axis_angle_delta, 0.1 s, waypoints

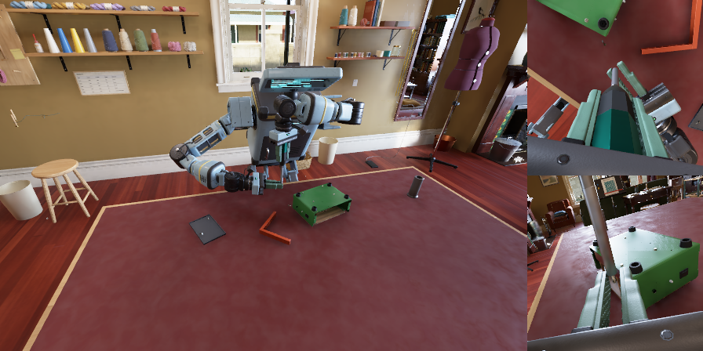R 424 -130 123, 20 98 -9, 98 -20 0, 12. L 425 -123 258, -1 0 -100, 48 -88 -1, 31. Base. Camera 1260 -399 688, -84 20 -51, 23 97 0

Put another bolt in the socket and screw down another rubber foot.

right position: -0.3 -1.5 0.0; rotation: -0.43 0.90 0.07 0.7
left position: 0.0 0.0 0.6; rotation: 0.29 -0.91 0.29 0.1; gripper: 1.5
base: 0.0 0.1 0.0
